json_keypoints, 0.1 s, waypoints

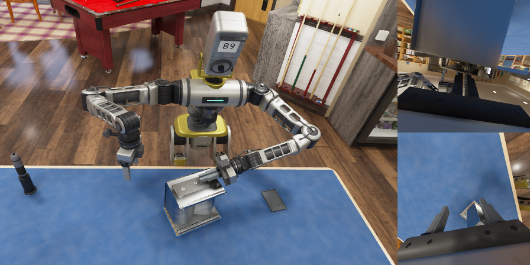R 404 -351 1023, 1 0 -100, -95 30 0, 72. L 416 -89 969, 13 -95 -28, 99 14 0, 6. Base. Camera 1084 -290 1759, -75 18 -63, 15 98 11
{"right": {"points": [403.8, -351.8, 1142.8, 448.2, -365.2, 1023.0, 360.7, -337.8, 1022.6]}, "left": {"points": [400.6, 25.5, 1002.4, 429.1, -86.8, 968.7, 403.3, -90.4, 968.7]}, "base": [0.0, 0.0, 0.000]}

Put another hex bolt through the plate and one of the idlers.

{"right": {"points": [404.7, -352.8, 1143.3, 448.7, -365.0, 1023.3, 361.5, -338.1, 1023.3]}, "left": {"points": [400.4, 24.9, 998.8, 426.0, -87.5, 964.1, 406.2, -90.3, 964.4]}}
